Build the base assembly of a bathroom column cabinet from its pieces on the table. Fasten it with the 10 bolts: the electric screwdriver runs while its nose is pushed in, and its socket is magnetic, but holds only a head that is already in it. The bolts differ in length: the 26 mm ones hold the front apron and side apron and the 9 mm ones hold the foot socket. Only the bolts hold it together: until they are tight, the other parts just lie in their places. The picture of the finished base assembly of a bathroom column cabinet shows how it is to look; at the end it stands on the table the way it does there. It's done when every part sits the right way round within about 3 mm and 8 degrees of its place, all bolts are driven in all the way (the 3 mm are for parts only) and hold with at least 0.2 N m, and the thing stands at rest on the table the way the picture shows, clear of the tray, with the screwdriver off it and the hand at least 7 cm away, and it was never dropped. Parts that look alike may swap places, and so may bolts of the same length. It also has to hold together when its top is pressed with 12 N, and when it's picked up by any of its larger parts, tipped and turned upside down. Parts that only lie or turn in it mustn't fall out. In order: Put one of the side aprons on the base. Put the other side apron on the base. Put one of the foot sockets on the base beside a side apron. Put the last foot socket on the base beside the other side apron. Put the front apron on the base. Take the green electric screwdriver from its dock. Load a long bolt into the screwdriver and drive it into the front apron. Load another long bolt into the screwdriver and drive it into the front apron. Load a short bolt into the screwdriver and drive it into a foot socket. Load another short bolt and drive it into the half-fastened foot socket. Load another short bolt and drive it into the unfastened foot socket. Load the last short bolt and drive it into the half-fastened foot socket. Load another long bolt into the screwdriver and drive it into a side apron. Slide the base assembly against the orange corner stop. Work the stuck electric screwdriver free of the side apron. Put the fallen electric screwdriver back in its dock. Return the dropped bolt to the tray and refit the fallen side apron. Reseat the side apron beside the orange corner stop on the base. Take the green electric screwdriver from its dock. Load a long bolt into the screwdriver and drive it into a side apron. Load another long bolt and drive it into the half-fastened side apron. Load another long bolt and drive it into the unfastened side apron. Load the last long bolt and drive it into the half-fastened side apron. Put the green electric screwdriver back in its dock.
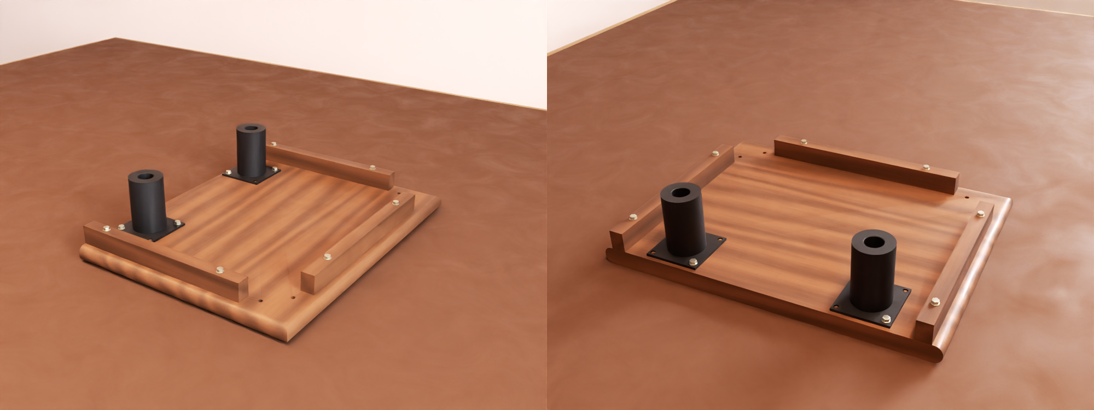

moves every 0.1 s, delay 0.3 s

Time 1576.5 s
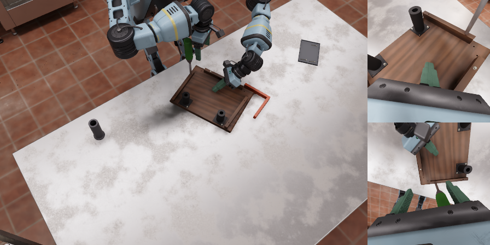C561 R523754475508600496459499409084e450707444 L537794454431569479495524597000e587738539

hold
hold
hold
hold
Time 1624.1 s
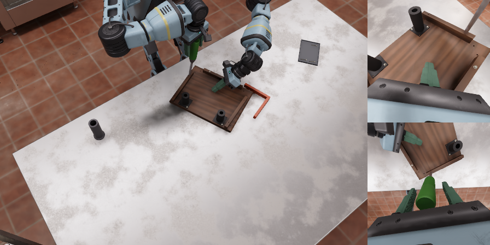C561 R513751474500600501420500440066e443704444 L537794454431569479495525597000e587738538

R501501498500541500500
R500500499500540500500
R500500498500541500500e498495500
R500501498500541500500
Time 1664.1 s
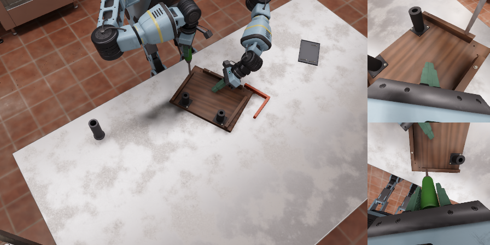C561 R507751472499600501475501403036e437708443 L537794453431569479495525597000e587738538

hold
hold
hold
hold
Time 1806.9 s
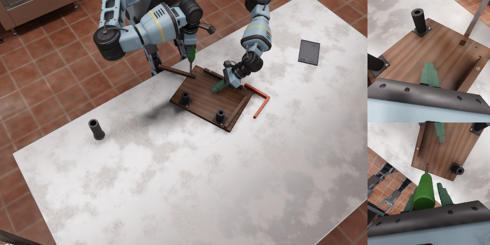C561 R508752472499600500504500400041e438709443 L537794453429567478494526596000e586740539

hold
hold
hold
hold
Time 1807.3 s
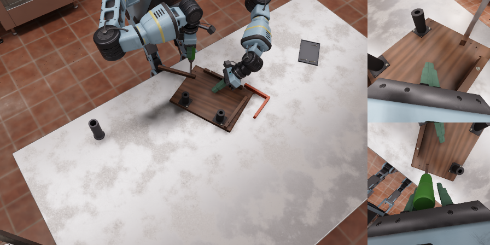C561 R508752472499600500504500400041e438709443 L537794453429567478494526596000e586740539

hold
hold
hold
hold
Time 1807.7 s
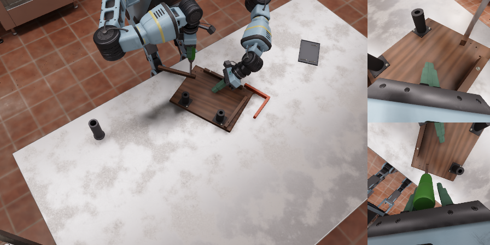C561 R508752472499600500504500400041e438709443 L537794453429567478494526596000e586740539

hold
hold
hold
hold
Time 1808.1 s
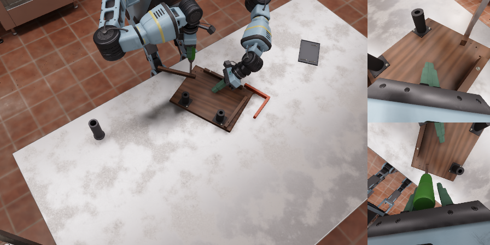C561 R508752472499600500504500400041e438709443 L537794453429567478494526596000e586740539

hold
hold
hold
hold
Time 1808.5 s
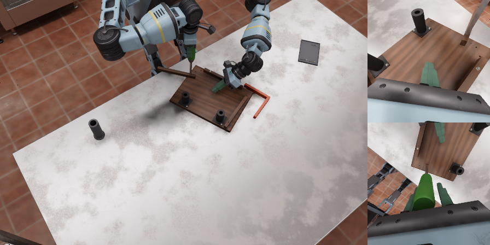C561 R508752472499600500504500400041e438709443 L537794453429567478494526596000e586740539

hold
hold
hold
hold
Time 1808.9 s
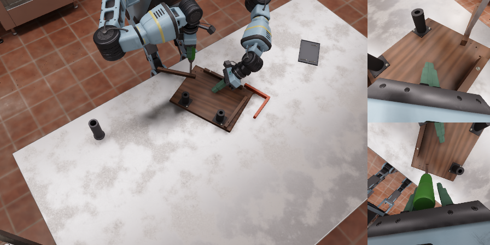C561 R508752472499600500504500400041e438709443 L537794453429567478494526596000e586740539

hold
hold
hold
hold
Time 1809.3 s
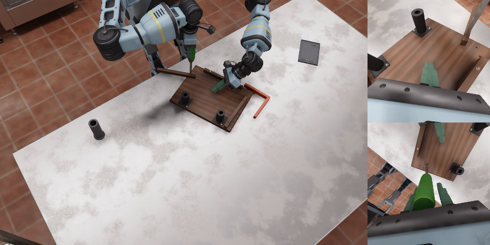C561 R508752472499600500504500400041e438709443 L537794453429567478494526596000e586740539

hold
hold
hold
hold
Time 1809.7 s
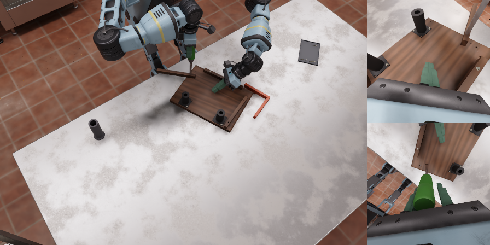C561 R508752472499600500504500400041e438709443 L537794453429567478494526596000e586740539

hold
hold
hold
hold
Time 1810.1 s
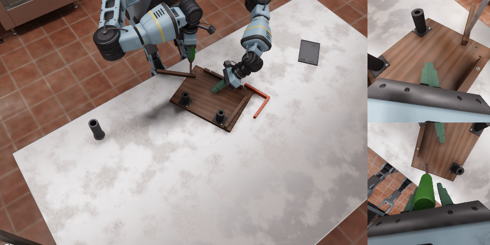C561 R508752472499600500504500400041e438709443 L537794453429567478494526596000e586740539

hold
hold
hold
hold
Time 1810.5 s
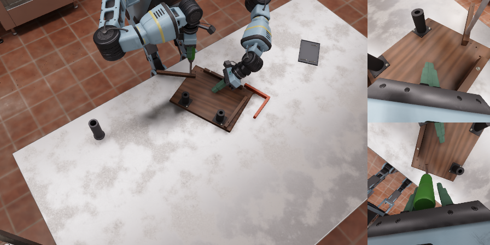C561 R508752472499600500504500400041e438709443 L537794453429567478494526596000e586740539

hold
R501499493501502500525
hold
R502499494
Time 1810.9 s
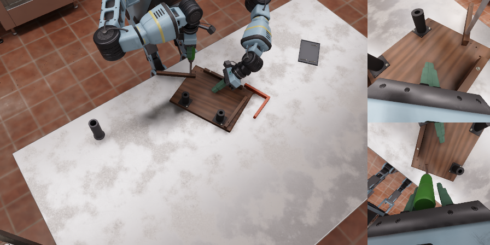C561 R508752472499600500504500400041e438709443 L537794453429567478494526596000e586740539

hold
hold
R504499499
R506499500
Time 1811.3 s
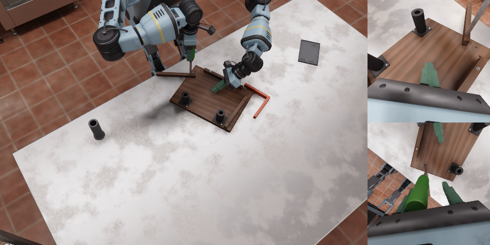C561 R508752471499600500503500400067e438709443 L537794453429567478494526596000e587740539

R508500500
R507500500501506499500
R504500499501522499500
R502500498502537500500e499495500
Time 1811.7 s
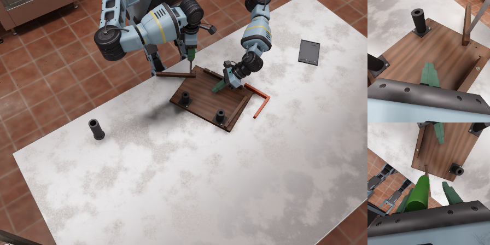C561 R510751472499600500503500400066e440709443 L537794453429567478495526596000e586740539

R502500497501543500500
R501500497500543500500
R500502499501543500500
R500502499501543500500
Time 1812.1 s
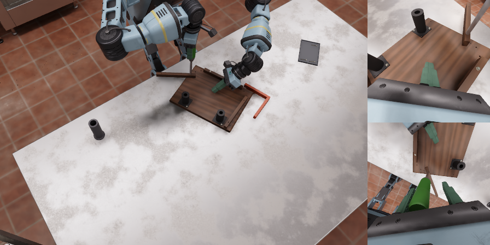C561 R511751472500600501465501406066e440707443 L537794453429567478494526596000e587740539

R501501498500542500500e499496500
R501501498500542500500
R501501498500543500500
R501501498500543500500
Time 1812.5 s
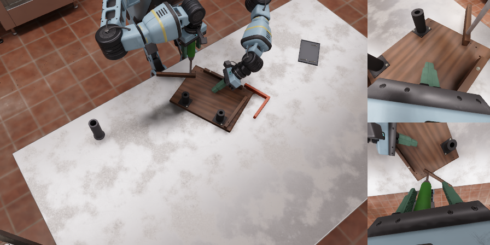C561 R511751472500600501415501447066e440706443 L537794453429567478495526596000e587740539

R501500498500542500500e500495500
R501501498501542500500
R501501498501543500500
R501501498500543500500
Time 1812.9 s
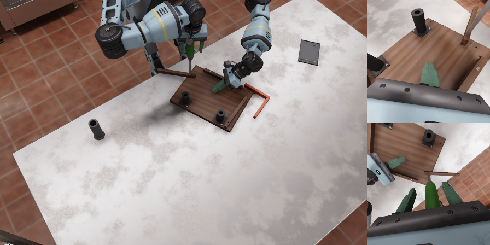C561 R511751472500600500401500510066e440705443 L537794453429567478495526596000e587740539

R501501499500542500500e500495501
R501501499500542500500 Le494503498
R501502498500543500500e500495500
R500503499500543500500
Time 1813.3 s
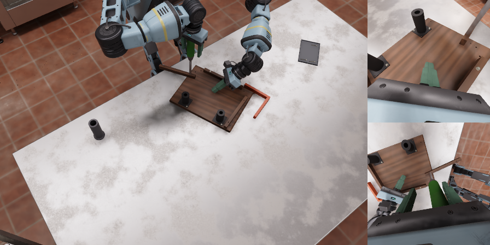C561 R511751472499600500427500569066e441704444 L537794453429567478494526596000e586739539

R501499498500542499500
R501500498500542500500
R501501497500543500500
R501501497500543500500e500495501
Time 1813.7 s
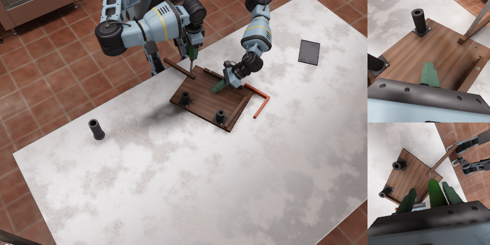C561 R511751473499600500484500599066e440702444 L536794453429567478494526596000e587740539

R501501498501543500500
R501501498501543500500
R500502498501542501500
R501501498500542500500e500494501
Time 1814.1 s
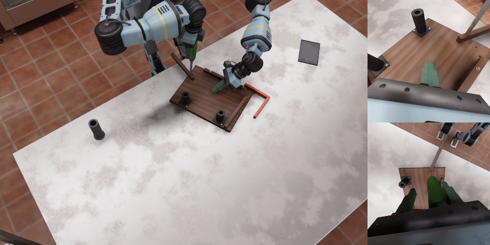C561 R511751472499600500548501588066e440701444 L536794453429567478495526596000e586739539

R501501499500542500500 Le497506499
R501501499500543500500e499495501
R500501499501543500500 Le498506499
R501499498500542500500e499493501
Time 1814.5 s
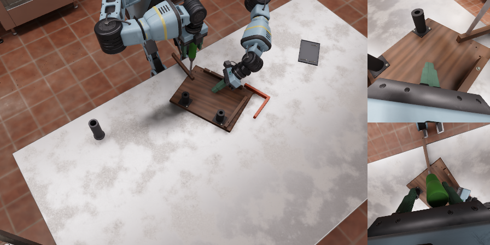C561 R511751472499600501591501541066e440699444 L536794453429567478495526596000e586739538

R500503498501542501500 Le499508499
R502498497500537500500e499492501
R500503499501521500500
R501500498500506500500
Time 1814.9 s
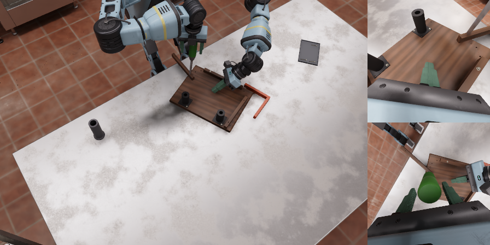C561 R511750473499600501597501477066e440697444 L536794453429567478495526596000e586739538

hold
hold
hold
hold
